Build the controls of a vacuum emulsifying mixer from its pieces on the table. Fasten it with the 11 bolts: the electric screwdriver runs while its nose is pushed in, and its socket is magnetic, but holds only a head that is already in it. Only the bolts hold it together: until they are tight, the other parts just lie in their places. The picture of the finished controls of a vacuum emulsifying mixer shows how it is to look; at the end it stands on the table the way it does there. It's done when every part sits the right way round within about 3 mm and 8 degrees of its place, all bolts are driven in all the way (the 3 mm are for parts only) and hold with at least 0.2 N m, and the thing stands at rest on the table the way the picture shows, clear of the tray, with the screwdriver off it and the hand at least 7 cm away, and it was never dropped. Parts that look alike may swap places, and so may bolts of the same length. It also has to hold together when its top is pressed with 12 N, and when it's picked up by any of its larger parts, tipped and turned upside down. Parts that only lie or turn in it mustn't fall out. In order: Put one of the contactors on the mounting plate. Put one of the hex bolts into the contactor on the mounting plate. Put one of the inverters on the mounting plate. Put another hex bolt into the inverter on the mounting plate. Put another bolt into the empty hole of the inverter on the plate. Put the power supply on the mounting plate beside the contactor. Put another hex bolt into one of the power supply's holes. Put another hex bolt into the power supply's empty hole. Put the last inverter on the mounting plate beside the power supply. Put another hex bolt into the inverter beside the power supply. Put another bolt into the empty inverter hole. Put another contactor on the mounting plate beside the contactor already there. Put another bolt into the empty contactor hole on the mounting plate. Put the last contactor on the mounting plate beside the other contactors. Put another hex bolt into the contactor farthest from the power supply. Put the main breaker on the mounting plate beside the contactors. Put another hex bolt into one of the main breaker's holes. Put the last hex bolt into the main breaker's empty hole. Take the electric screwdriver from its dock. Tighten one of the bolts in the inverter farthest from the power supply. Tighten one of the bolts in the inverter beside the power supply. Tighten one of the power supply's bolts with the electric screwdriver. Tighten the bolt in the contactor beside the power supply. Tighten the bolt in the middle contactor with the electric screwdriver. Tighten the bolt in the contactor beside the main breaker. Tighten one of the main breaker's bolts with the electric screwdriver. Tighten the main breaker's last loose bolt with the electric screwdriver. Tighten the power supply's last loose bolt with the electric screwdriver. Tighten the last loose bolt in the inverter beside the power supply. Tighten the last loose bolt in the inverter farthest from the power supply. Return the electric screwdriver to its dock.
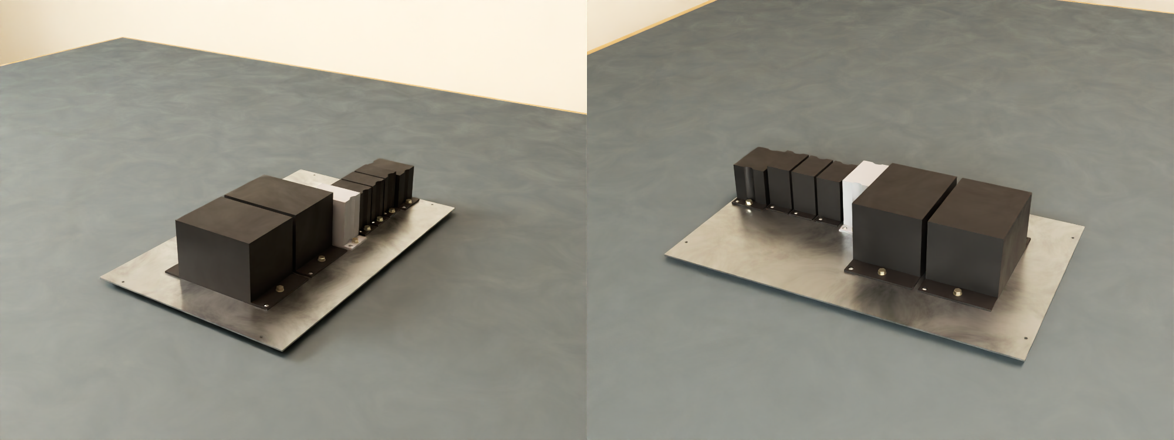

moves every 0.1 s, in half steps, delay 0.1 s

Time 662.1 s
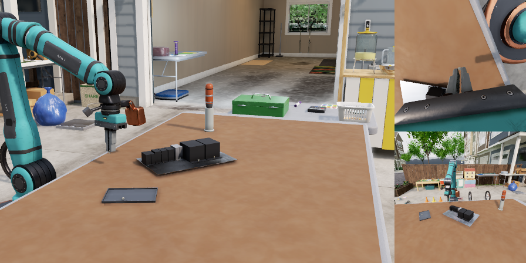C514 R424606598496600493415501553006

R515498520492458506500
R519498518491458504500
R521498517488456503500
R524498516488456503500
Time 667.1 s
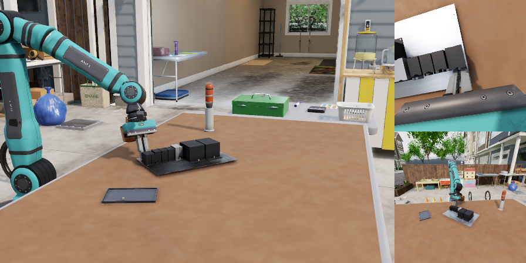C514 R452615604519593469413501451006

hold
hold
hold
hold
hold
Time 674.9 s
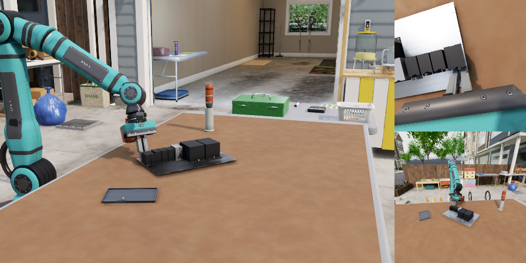C514 R452616604518593469413501451006

hold
hold
hold
hold
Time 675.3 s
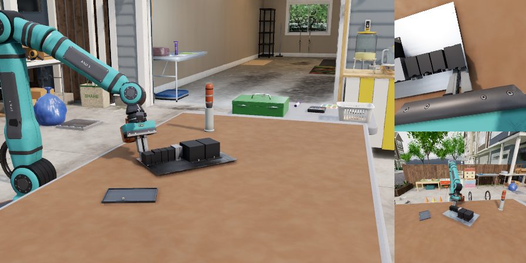C514 R452616604518593469413501451006

R498498501500498500514
R498498501500498500504
hold
hold
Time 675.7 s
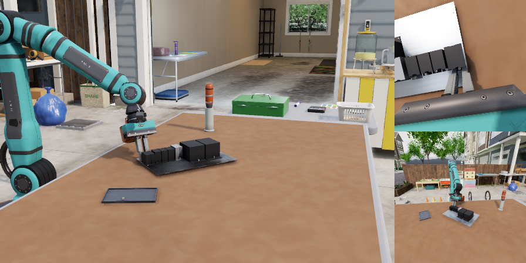C514 R452616604518593469413501450010

hold
hold
hold
hold
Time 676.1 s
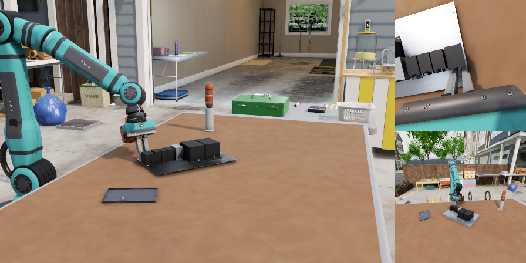C514 R452616604518593469413501450010

hold
hold
hold
hold
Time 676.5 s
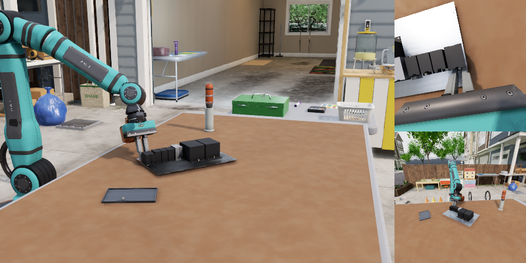C514 R452616604518593469413501450010

hold
hold
hold
hold
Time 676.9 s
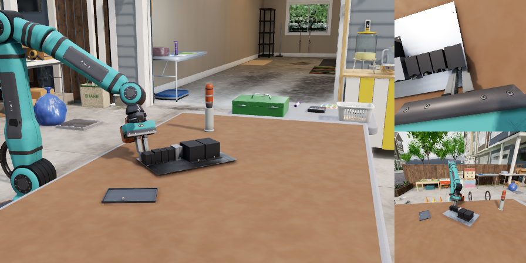C514 R452616604518593469413501450010

hold
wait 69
R498494501
R496480506
R491462510
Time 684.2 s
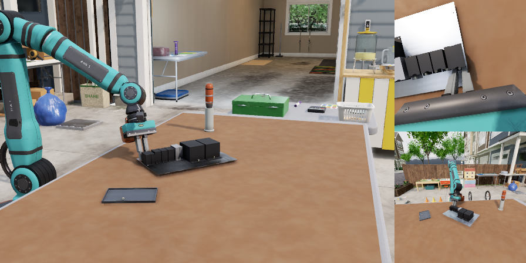C514 R452615605518593469413501450010

R485442506500502500500
R484434489503504501500
R484442454506506504500
R484460419510508507503
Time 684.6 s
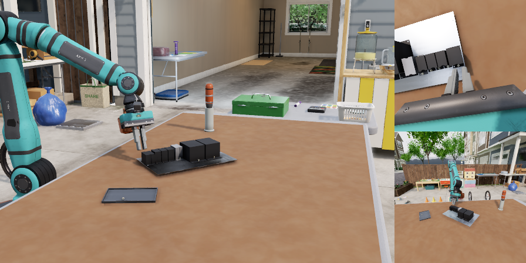C514 R449604601517594471412501452010

R488480392512510508500
R490494378514510507500
R492502372514510507500
R494504372514512507500
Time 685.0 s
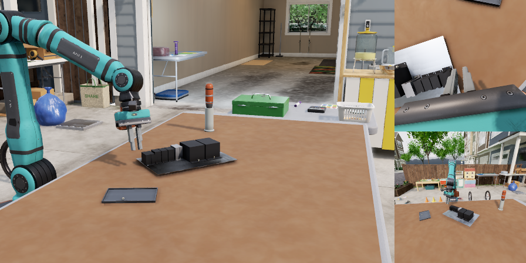C514 R448603579511597479409501457013

R495502373514512507500
R496500375514512507500
R497500377514512507500
R497500379513512505500
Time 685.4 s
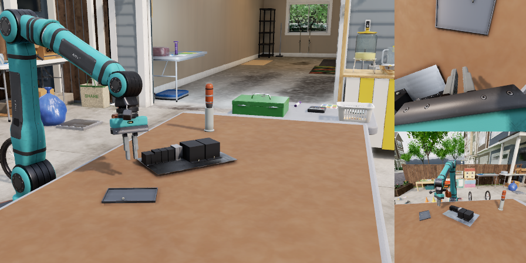C514 R447603559506599487407501463013

R497500379513510505500
R496498382513510505500
R497498383513510505500
R499502393511510504500
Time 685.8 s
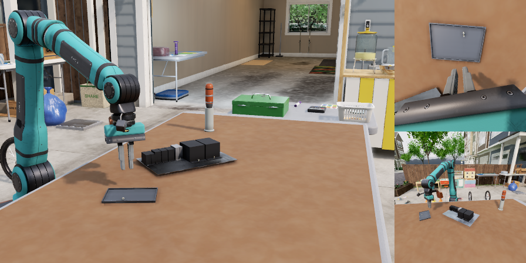C514 R447603538502600497405501470013

R499508407506506504500
R497516427503504503500
R496522451
R500522474
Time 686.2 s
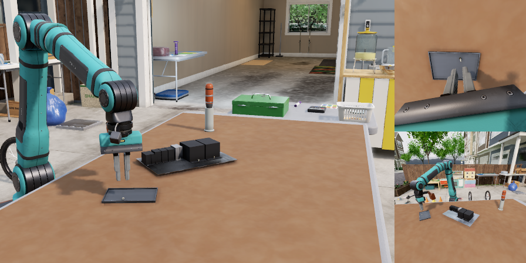C514 R447606523500600501404500473013

R500514491
R499504498
R498498501
hold
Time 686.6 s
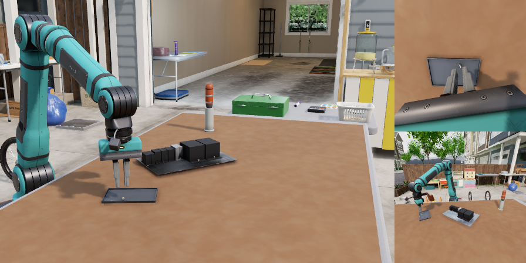C514 R447608521500600500404500473013

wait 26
R499500503
R499512503500502500500
R501526502
R501536502500502500500
R501538502500502500500
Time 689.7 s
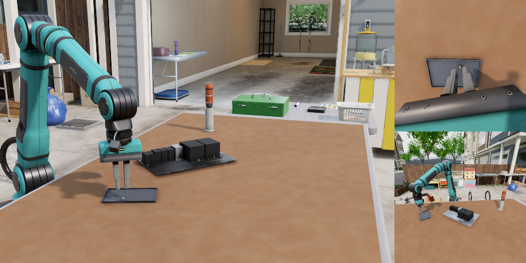C514 R447611521500600500404500473013

R499530503
R497520503
R499510503
R498506501
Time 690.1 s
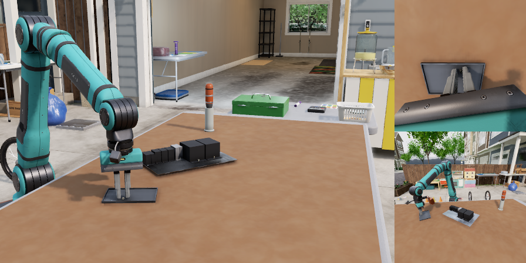C514 R447617522500600500403500474013

hold
hold
R499498503
hold
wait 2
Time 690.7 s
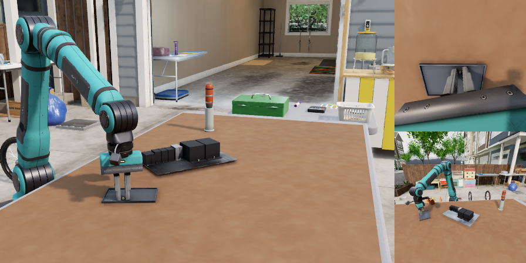C514 R448618521500600500403500474013

hold
R499496503500500500487
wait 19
R498496501
R498484501499502498500
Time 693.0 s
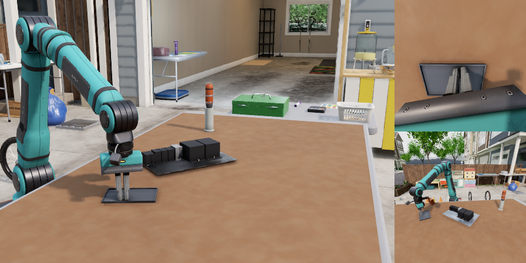C514 R448618521500600500403500474006

R500470500
R502464504500510500500
R504468509500518500500
R507482521500526500500
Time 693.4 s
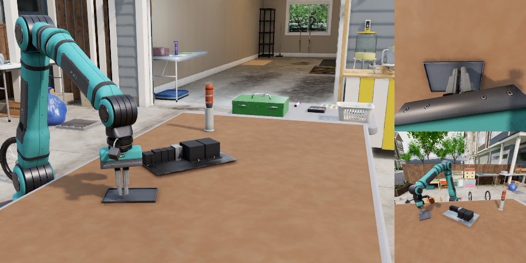C514 R448613522500600500402500482006

R509494531500532500500
R511504535500534500500
R513506534500534500500
R511504530500528500500
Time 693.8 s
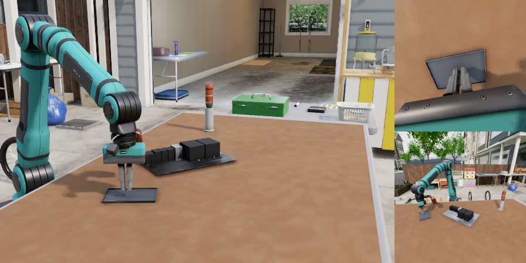C514 R450613527500600500400500500006

R509504525500524500500
R507508521500518500500
R505512515500512500500
R502514510
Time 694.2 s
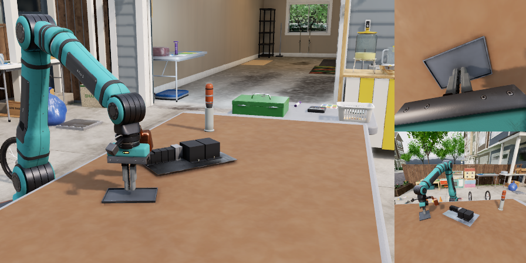C514 R451615531500600500401500513006

R500512504
R499508503499502498500
R499506503
R499504503
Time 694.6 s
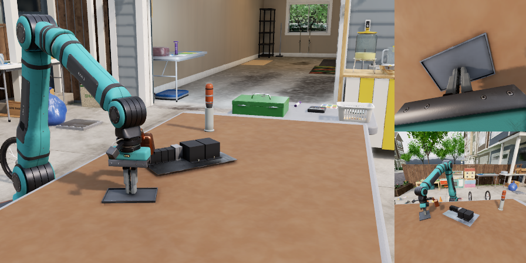C514 R452618531500600500401500514006

hold
hold
hold
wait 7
R499498503500500500514
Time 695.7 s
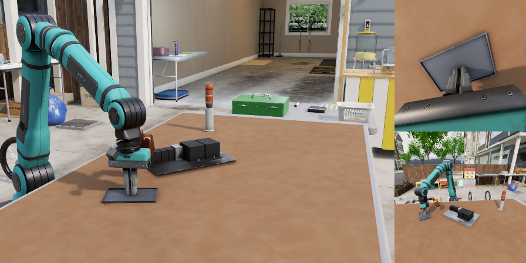C514 R452618531500600500401500514006

R499498503500500500510
hold
hold
hold
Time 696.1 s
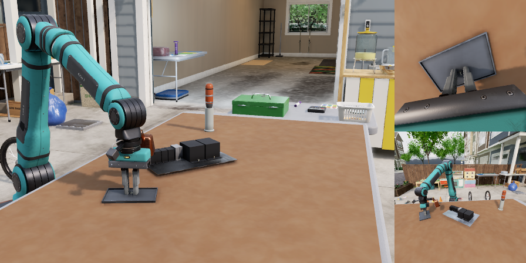C514 R452618531500600500401500514016

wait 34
R498494501
R498480501
R498464501502500499500
R499458503510500498500
R499462503521500497500
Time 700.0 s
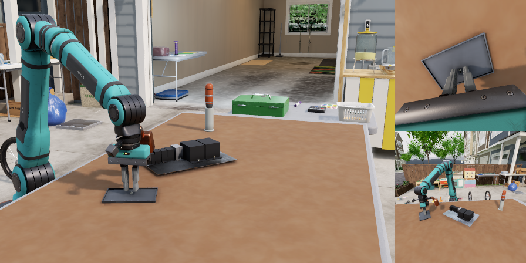C514 R452614531501600502401501514016

R499468498531500495500
R498470495537500495503
R496472491541500493500
R496474491543500494500
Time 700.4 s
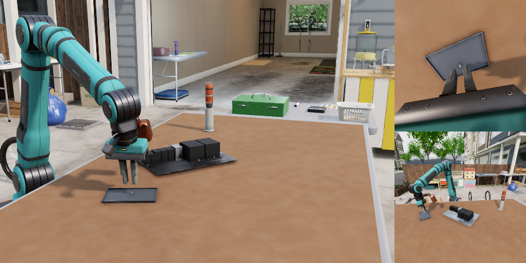C514 R451608530504597523401501514019

R498472490543500494495
R498472490543500494500
R498472490541500493500
R497474493539502494500
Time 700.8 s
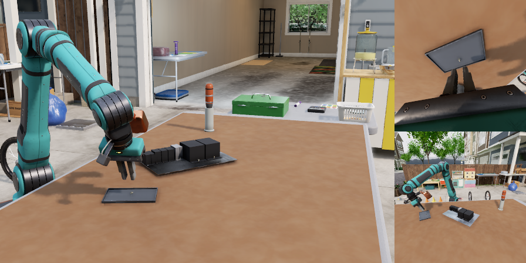C514 R451603528508586550401501515014

R498488496533500495500
R499504503529500496500
R501520506
R500526509
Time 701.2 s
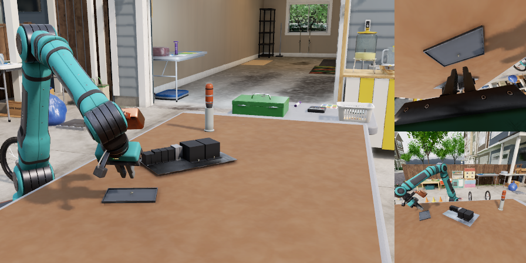C514 R451605528510577563401500515014

R500518509502500499500
hold
hold
hold
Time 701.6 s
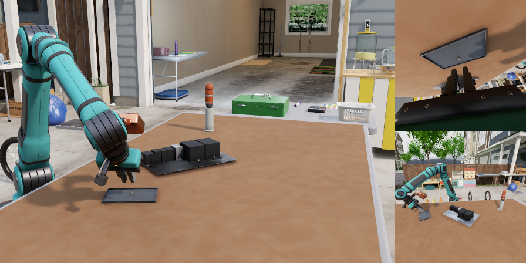C514 R451607528510577564401500515014

hold
hold
R499498503
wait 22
R500500504502500499500
R500504509506500499500
R500510511513500499500
R501512513516500497500
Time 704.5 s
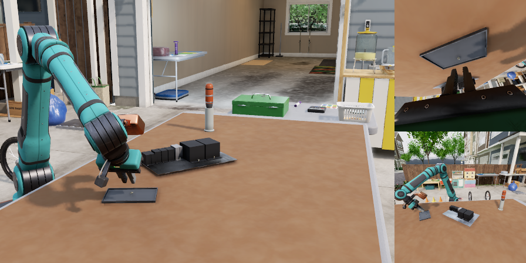C514 R452608530510573567401500515014

R501514513518498496500
R500512515520498496500
R499514513521498497500
R501514513521500497500
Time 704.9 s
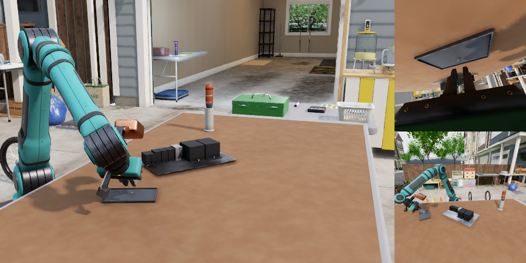C514 R452611532511565575401501514014

R500514509517500499500
R501514506514500498500
R500514504
R499512503
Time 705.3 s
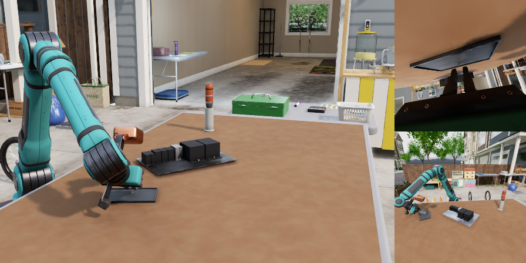C514 R452614532511558581401500514014

R497510503502500499500
R496508502
R498506501
hold
